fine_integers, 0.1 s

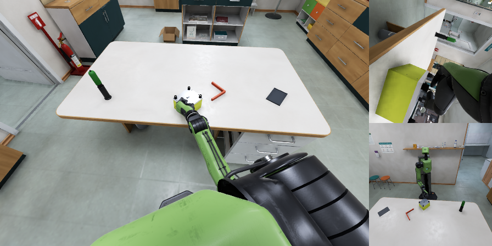R 589 -235 877, 74 -61 -29, 64 77 0, 5, tips 18 33 107, 18 61 107, 6 44 73, -10 41 65. Base. Head -22 56. Camera 116 -27 1435, 52 -21 -83, -38 -93 0
58926,-23549,87723,6476,17813,-4728,490,1774,3267,10655,1798,6144,10735,632,4370,7329,-969,4068,6483,0,0,0,-3855,9772

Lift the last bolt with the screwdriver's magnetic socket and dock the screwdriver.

59211,-23680,87793,6392,17642,-4802,628,1772,3112,10618,1808,6260,10729,633,4364,7406,-968,4071,6542,1,0,-2,-3847,9745
